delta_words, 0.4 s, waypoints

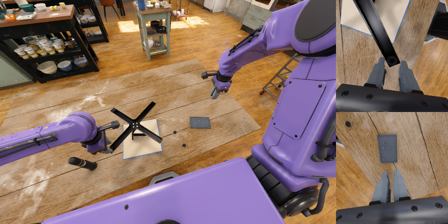R 256 469 426, 0 100 0, -10 -1 100, 13. L -276 517 155, 0 100 0, 37 0 -93, 32. Base. Camera 751, 0 83 56, 100 0 0

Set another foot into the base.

R right 0 L left 2 up 81 near 1 ccw 5 B500500500
